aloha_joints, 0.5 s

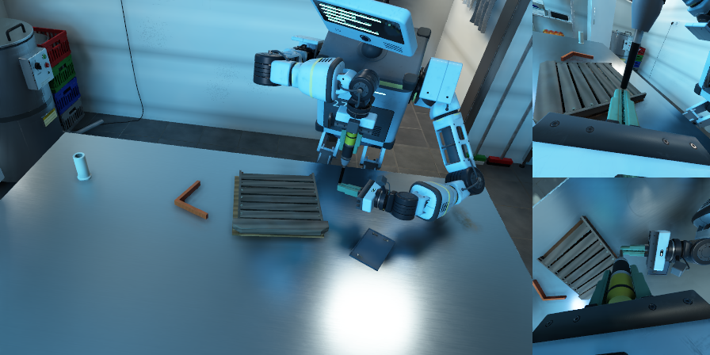R joints 134 8 -85 91 105 -97 84, 451 28 271, -1 -1 -100, 0 100 -1, 32. L joints 64 35 -46 97 123 -63 104, 452 38 113, -20 -97 -16, -98 20 0, 2. Torso joints 376. Base. Camera 1493 109 937, -74 -24 -63, -36 93 7
[1.113, 0.607, -0.802, 1.691, 2.155, -1.094, 1.811, 0.02, 2.337, 0.142, -1.479, 1.582, 1.830, -1.697, 1.463, 0.29, 0.376, 0.000, 0.000, 0.000]

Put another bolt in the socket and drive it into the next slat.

[1.113, 0.607, -0.800, 1.692, 2.160, -1.094, 1.810, 0.15, 2.324, 0.143, -1.488, 1.591, 1.815, -1.684, 1.466, 0.13, 0.376, 0.000, 0.000, 0.000]
